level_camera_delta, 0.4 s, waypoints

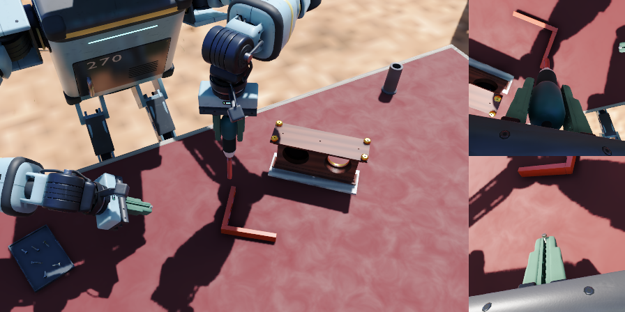R -201 886 631, 63 71 32, 24 22 -95, 2. L -8 697 687, 1 100 -1, -100 1 6, 34. Base. Camera 1727, 0 74 67, 100 0 0

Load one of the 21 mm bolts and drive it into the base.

R617489537505488447498 L500499500500500500466 B500500500
